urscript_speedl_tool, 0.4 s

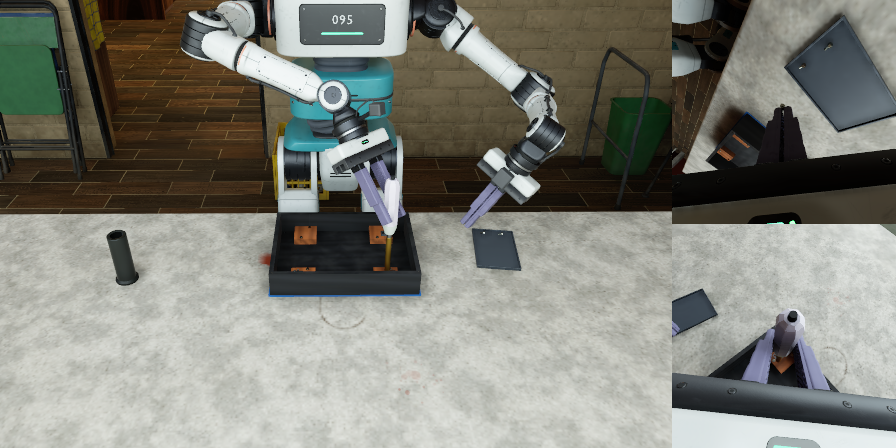R 111 614 951, 44 76 -48, -74 0 -68, 28. L 305 721 1094, -49 87 6, 67 42 -62, 2. Base. Camera 781, 0 56 83, 100 0 0

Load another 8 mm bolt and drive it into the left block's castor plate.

speedl(in_tool([-0.002, 0.000, 0.001, 0.00, 0.00, 0.00]), a=5) # right
rq_move(255) # right
speedl(in_tool([-0.020, -0.018, 0.000, 0.16, -0.08, -0.69]), a=5) # left
rq_move(255) # left
set_base([0.000, 0.000, 0.000])
